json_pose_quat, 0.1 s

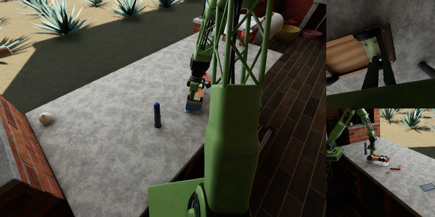R 652 -90 93, -11 6 -99, -90 41 12, 12. Base. Head -8 48. Camera 18 184 739, 66 -9 -74, -14 -99 0
{"arm": {"position": [0.652, -0.090, 0.093], "rotation": [0.031, 0.540, -0.839, -0.053], "gripper": 0.012}, "base": [0.000, 0.000, 0.000], "head": [-0.138, 0.838]}

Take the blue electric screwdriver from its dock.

{"arm": {"position": [0.651, -0.091, 0.104], "gripper": 0.011}, "head": [-0.136, 0.838]}
